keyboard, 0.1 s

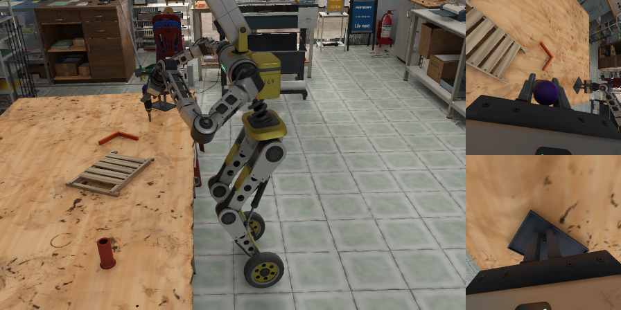R -413 889 2271, 0 100 0, -98 0 -19, 14. L -373 605 1662, -57 69 44, 8 -49 87, 32. Base. Camera 1664, -1 47 88, 100 2 0

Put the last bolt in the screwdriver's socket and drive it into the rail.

R> x5 L> x31
